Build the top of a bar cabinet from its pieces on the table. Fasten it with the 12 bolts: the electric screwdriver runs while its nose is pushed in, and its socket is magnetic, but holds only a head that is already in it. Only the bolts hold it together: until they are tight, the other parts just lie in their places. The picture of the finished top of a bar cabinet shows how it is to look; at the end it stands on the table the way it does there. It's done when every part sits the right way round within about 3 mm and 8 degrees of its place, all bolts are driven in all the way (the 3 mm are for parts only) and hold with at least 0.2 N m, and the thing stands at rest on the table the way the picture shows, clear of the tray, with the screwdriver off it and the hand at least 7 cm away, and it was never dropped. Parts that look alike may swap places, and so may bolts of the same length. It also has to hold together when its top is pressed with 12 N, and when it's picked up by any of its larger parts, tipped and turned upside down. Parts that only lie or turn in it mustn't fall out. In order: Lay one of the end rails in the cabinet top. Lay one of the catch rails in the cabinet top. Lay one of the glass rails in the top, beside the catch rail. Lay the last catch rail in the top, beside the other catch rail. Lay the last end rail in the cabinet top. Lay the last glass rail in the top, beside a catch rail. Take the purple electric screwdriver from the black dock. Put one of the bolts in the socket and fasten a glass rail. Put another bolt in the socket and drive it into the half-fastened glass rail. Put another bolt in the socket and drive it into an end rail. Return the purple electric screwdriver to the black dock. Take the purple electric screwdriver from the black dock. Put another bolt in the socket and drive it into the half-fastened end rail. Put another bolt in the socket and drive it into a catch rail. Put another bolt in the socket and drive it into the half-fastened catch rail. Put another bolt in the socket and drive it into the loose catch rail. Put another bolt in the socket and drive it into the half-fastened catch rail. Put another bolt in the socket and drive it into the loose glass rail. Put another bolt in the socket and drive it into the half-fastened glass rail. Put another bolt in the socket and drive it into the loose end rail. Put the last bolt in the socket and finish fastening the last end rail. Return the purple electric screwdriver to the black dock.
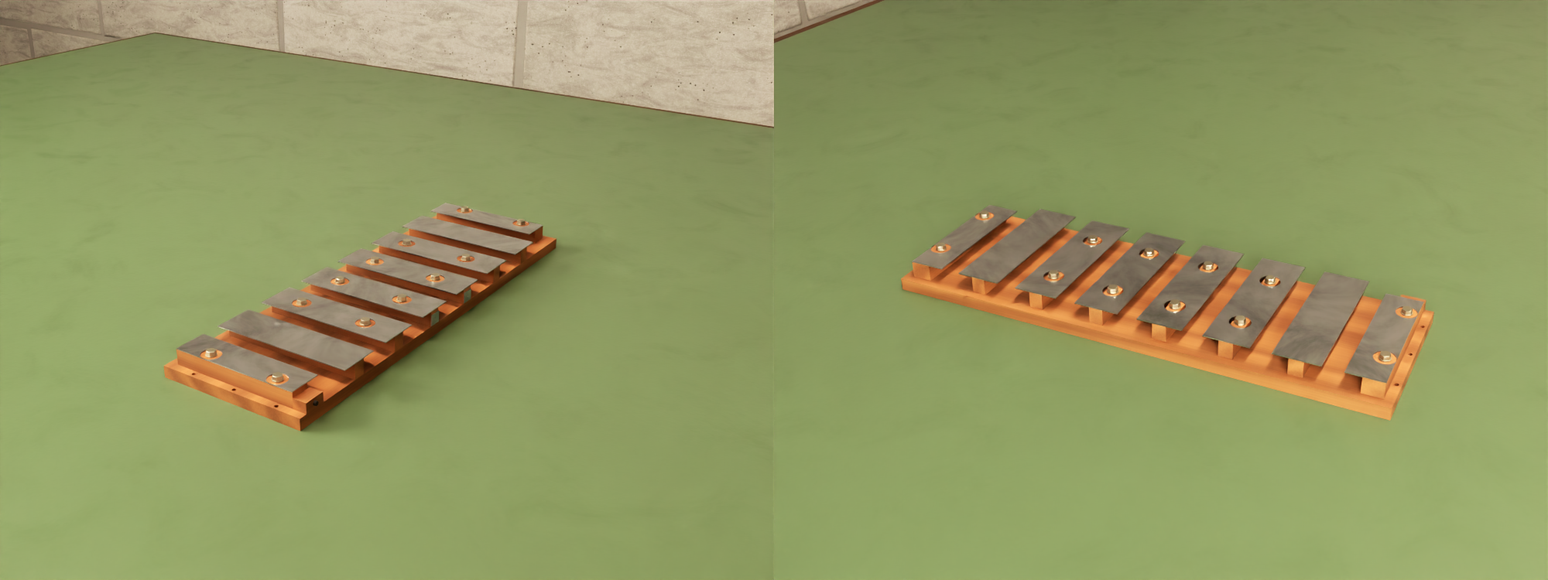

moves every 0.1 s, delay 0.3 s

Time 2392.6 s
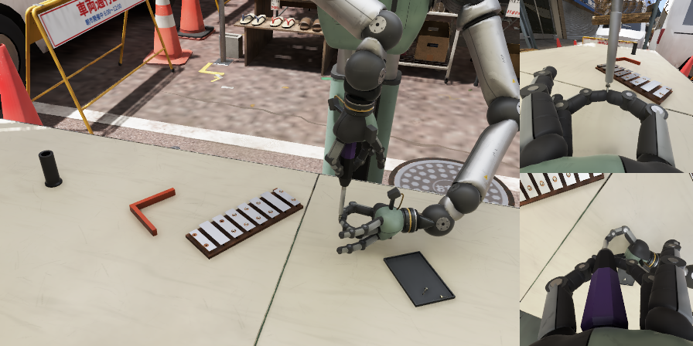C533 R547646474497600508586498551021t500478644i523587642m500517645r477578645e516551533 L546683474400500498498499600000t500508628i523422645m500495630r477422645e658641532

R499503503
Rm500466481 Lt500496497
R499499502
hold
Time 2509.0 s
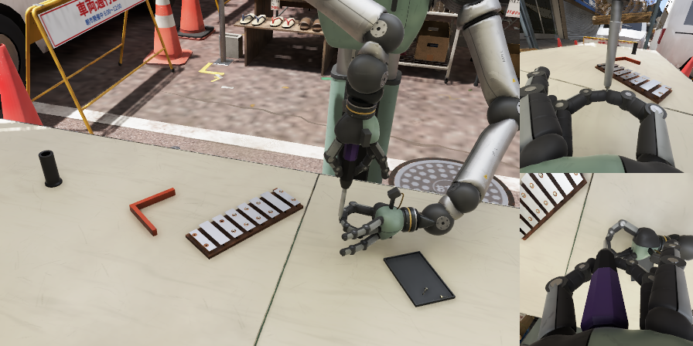C533 R548648475496600507598502520021t500479644i523587642m500517645r477578645e514553532 L547684475400500497497499600000t500507629i523415642m500495630r477415641e659641534

Lt500498499i500501501r500501501
Li500504502m500507495r500504502
Lr500505503
Lr500505503
Lt500497499i500504501r500504502
Li500503501
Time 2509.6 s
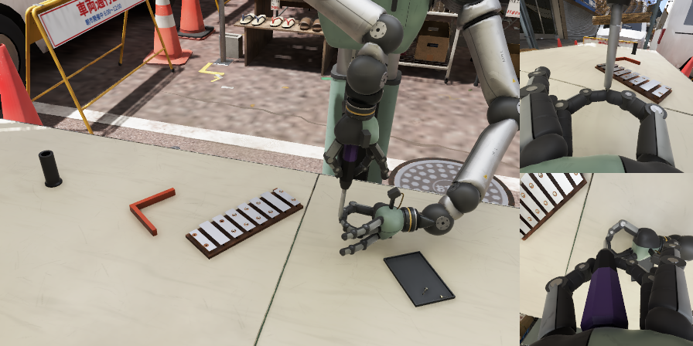C533 R548649475496600507598502520021t500479644i523587642m500517645r477578645e514554532 L547684475400500497497500600000t500508629i523417643m500495630r477417642e659641534

hold
Li500501501r500501500
hold
hold
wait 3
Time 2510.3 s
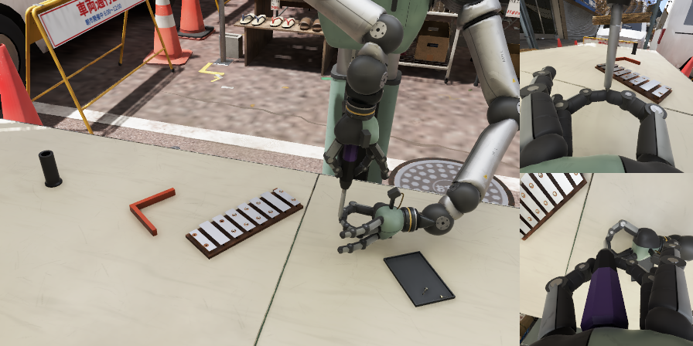C533 R548649475496600507598502520021t500479644i523587642m500517645r477578645e514554532 L547684475400500497497500600000t500508629i523422645m500495630r477423645e659641534

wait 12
R500498502
R500496502
hold
hold
hold
hold
hold
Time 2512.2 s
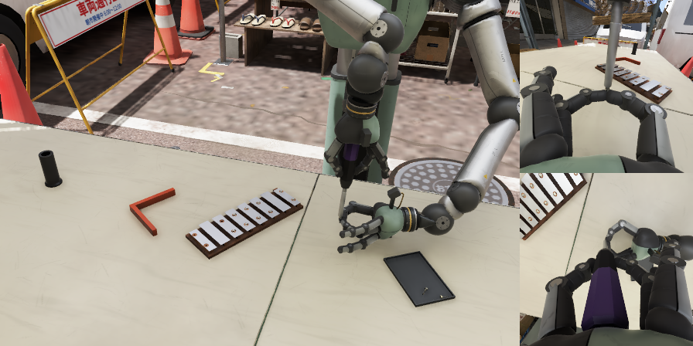C533 R548648475496600507598502520021t500479644i523587642m500517645r477578645e514553532 L547684475400500497497500600000t500508629i523422645m500495630r477423645e659641534

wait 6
R499497502
R499496502
R499495501500498500500
R498495501501496500500
R498496501501494499500
R497498501501493499500
R497498501500495499500
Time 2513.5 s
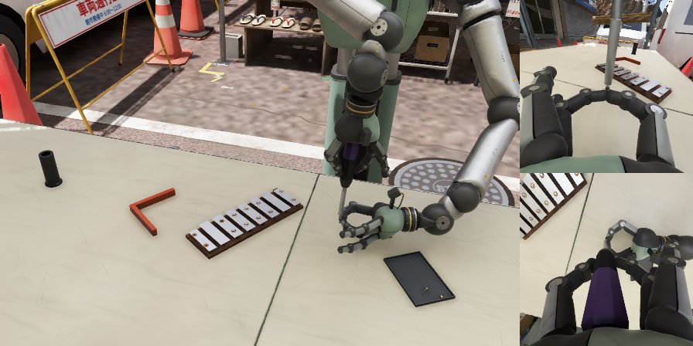C533 R548647475496600507598502522021t500479644i523587642m500517645r477578645e515553533 L547684475400500497497500600000t500508629i523422645m500495630r477423645e659641534

hold
R499498502500500500500
hold
hold
